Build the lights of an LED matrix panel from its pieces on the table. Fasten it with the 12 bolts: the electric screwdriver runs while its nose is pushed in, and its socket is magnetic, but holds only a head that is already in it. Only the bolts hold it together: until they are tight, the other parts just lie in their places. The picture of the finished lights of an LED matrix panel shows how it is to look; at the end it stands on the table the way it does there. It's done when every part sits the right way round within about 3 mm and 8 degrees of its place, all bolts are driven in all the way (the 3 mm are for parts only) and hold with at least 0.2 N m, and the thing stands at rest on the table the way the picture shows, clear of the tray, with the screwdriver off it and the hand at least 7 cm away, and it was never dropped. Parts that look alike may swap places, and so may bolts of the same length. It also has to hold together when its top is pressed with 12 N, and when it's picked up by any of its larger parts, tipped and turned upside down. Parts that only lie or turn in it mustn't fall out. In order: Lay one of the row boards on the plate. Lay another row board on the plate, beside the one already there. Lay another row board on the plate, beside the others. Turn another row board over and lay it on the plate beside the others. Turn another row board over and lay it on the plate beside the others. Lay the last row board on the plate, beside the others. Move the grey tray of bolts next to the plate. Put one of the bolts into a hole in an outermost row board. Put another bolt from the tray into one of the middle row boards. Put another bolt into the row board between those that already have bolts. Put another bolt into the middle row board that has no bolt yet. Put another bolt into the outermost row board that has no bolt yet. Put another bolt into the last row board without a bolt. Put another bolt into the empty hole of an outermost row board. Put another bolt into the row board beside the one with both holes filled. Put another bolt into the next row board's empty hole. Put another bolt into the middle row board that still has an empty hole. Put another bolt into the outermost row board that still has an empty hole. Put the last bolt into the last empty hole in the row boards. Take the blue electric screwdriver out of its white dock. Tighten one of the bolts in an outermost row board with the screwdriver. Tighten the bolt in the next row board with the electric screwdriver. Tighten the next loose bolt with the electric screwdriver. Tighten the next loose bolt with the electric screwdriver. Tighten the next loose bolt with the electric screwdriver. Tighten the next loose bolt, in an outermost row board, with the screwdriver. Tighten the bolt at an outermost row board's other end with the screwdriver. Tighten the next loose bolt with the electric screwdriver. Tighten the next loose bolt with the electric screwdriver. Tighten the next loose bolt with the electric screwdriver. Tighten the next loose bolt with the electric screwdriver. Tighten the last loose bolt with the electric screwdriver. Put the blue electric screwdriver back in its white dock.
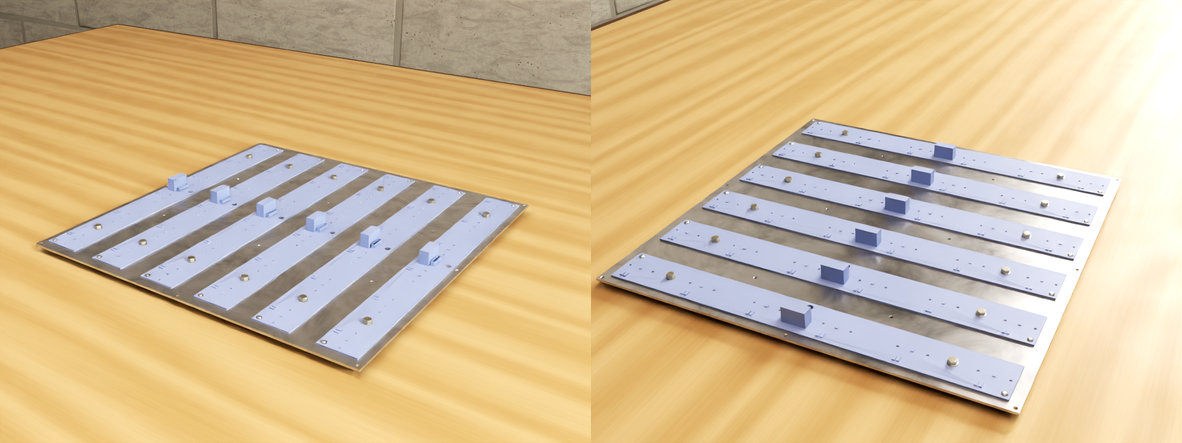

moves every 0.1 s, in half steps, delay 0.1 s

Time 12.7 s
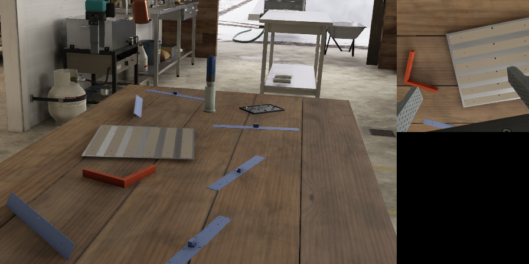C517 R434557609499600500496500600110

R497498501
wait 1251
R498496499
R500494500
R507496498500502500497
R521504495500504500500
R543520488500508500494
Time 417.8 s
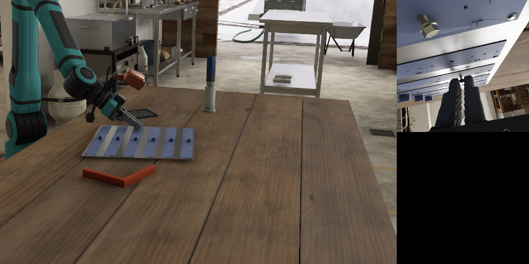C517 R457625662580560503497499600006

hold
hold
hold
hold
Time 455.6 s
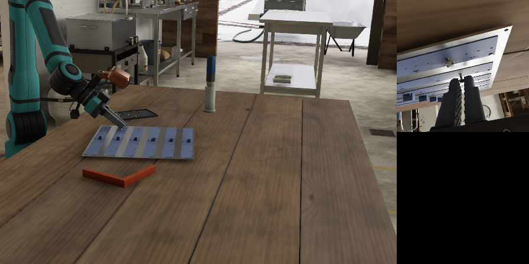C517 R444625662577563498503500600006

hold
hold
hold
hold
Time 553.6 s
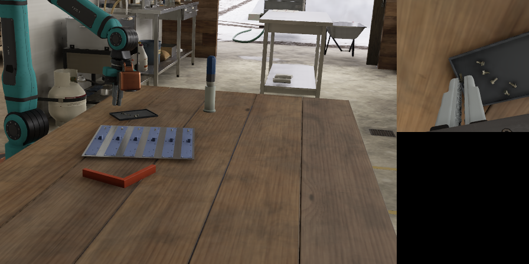C517 R430620711490599496591510540006

R503496382474518488500
R503498365469522486500
R500498357467522486500
R499496354464522487500
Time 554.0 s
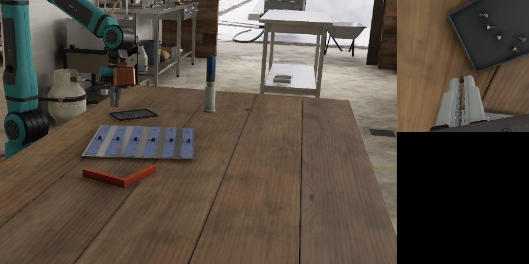C517 R431618694496599485595509530006

R499496354464522489500
R497494354464522489500
R494490355463522490500
R493490352463522490500
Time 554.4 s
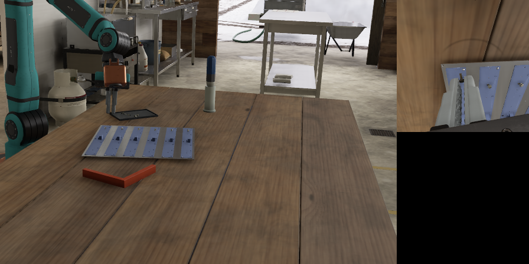C517 R431618673499595470598507518006

R491490352462522492500
R491494352463522495500
R491494352463522497500
R493494352463522497500
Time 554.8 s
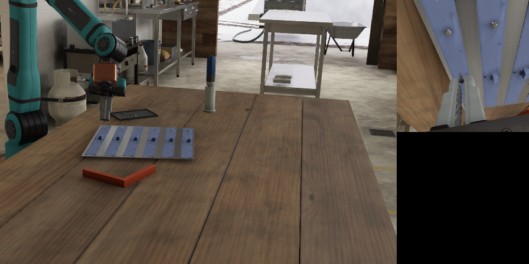C517 R430616646498587450600504503006

R495494353462520499500
R495494353462520499500
R495498366466518500500
R492508388471516502500
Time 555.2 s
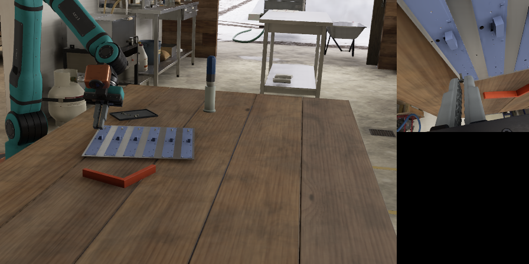C517 R429616622492575435600502490006

R495516421478510501500
R495528456485506501500
R497528480
R498524495
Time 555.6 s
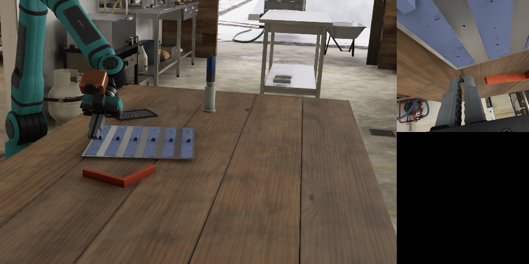C517 R429618608487567427599501483006

R498514499
hold
hold
hold
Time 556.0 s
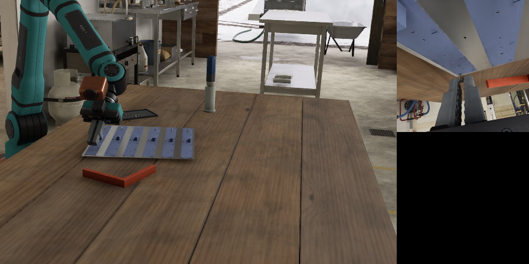C517 R428622606487565425598500483006

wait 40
R497498501
R497500503
R497504503
R497506503
R497508503
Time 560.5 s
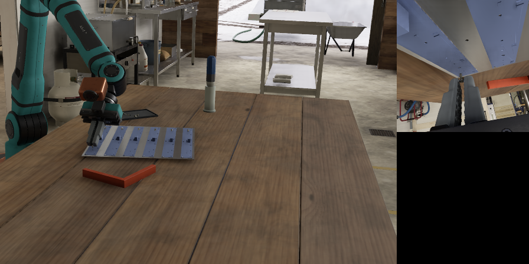C517 R428623606487565425598500483006

R497506503
R497506503
R497504501
R499502502
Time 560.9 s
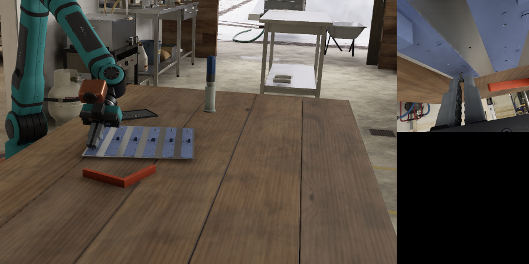C517 R428624607487565425598500483006

R499502502
R499504502
hold
R500504500
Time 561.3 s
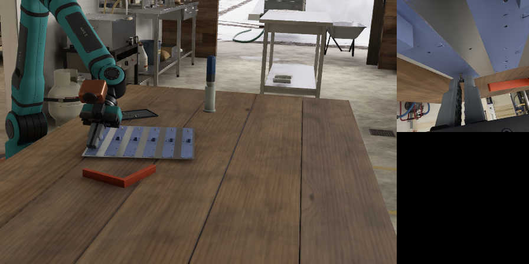C517 R428625607486565425598500483006

hold
R498504499
hold
R498506499
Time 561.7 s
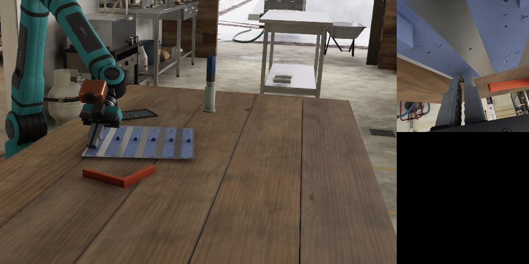C517 R428625607486565425598500482006

hold
R500508500
hold
hold
